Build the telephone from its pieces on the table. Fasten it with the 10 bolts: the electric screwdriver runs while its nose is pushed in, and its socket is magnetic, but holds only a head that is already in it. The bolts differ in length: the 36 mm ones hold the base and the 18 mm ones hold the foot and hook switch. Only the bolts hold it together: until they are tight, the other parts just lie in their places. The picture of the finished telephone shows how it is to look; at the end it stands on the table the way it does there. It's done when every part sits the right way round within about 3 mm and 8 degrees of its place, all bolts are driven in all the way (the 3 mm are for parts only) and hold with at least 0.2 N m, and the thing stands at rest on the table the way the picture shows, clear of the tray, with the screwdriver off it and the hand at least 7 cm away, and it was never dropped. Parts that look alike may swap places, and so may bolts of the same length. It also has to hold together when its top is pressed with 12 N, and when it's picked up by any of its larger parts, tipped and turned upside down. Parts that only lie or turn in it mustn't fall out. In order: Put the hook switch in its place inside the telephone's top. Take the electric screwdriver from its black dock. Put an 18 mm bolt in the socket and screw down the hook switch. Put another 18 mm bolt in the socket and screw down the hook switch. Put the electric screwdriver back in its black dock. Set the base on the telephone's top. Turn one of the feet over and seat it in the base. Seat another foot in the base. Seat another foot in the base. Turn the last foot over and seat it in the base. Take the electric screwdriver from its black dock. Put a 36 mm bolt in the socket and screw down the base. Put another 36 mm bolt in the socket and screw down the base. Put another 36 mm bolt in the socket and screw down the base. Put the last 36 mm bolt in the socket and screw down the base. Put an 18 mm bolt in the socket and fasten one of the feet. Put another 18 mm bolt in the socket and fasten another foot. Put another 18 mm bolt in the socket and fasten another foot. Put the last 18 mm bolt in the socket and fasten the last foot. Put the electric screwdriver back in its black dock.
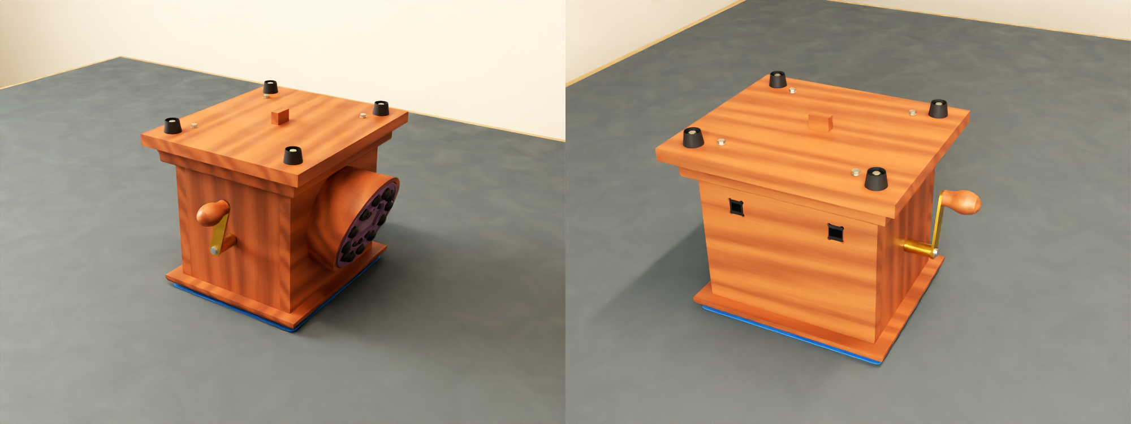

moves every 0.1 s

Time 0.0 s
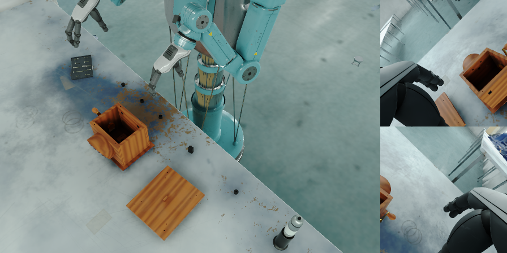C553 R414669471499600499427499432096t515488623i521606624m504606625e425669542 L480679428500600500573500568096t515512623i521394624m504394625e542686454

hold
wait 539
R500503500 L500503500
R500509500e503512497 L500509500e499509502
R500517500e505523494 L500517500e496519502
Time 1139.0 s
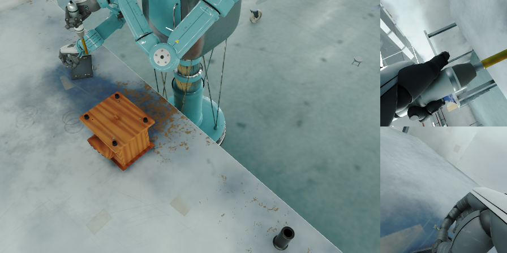C553 R363744513471595489414480546000t518541606i519554607m507544567e424709575 L398663470470536412595505470000t566405579i521470574m505470561e476681459

R498493487492488512500
R499493486492487511500
R500493486491487510500
R501493486491486509500
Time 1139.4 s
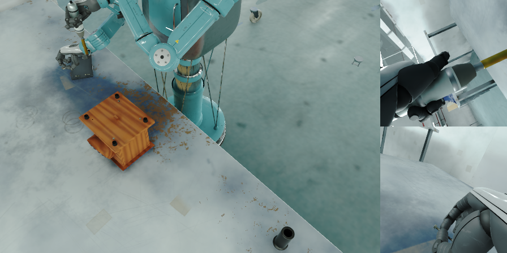C553 R363740507461588471410471533000t518541606i519554607m507544567e423710582 L398663470470536412595505470000t566405579i521470574m505470561e476681459

R502493486491486508500
R503493485490486508500e493497518
R504493485489486507500
R506493485489486506500
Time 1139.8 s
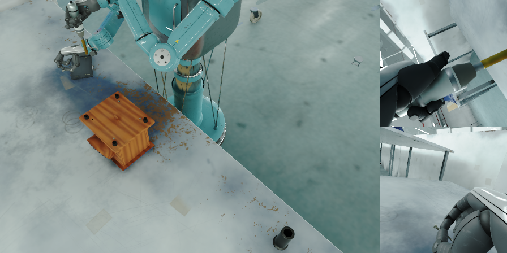C553 R364737500460578451408465519000t518541606i519554607m507544567e421709589 L398663470470536412595505470000t566405579i521470574m505470561e476681459

R508493486489486505500
R509493486489485504500
R509493487489485503500
R510493487488485502500
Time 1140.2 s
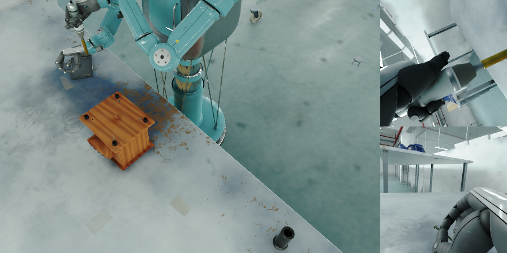C553 R368734493469567432408462505000t518541606i519554607m507544567e419707595 L398663470470536412595505470000t566405579i521470574m505470561e476681459

R511493487488485501500
R512494488489486500500
R513494488489486499500
R513494489488485498500
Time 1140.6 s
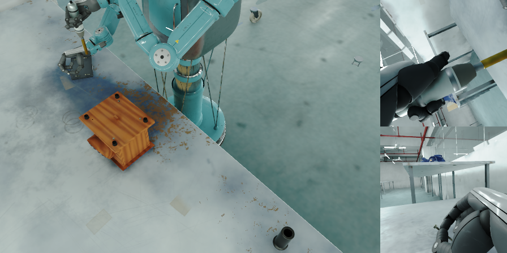C553 R374731487485554418408462492000t518541606i519554607m507544567e417706599 L398663470470536412595505470000t566405579i521470574m505470561e476681459

R513493490488485497500
R514493491488485497500
R514493491489486496500
R516493492489486495500
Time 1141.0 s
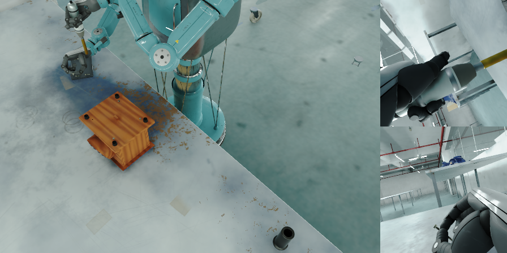C553 R380728484503542409409465480000t518541606i519554607m507544567e419706600 L398663470470536412595505470000t566405579i521470574m505470561e476681459

R515492493489486494500
R515495495491486492500
R515497496492486491500
R515495496491486491500
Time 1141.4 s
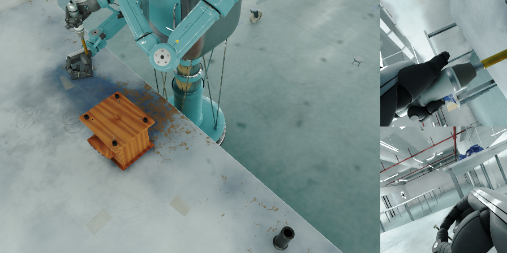C553 R388725481529526408411472464000t518541606i519554607m507544567e433711594 L399663470470536412595505470000t566405579i521470574m505470561e476681459

R514494497490487491500
R514493497491487490500
R514494498492487489500
R513495499493488488500
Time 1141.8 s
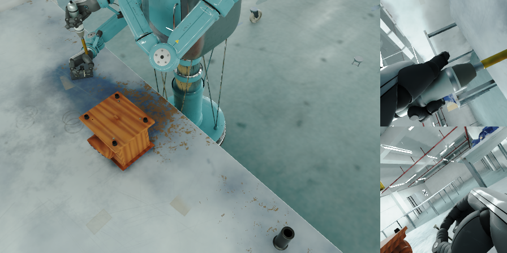C553 R395722480548509413415481451000t518541606i519554607m507544567e434712590 L398663470470536412595505470000t566405579i521470574m505470561e476681459

R512495499494488487500
R512495499495488487500
R511496499495489486500
R510496499496490486500
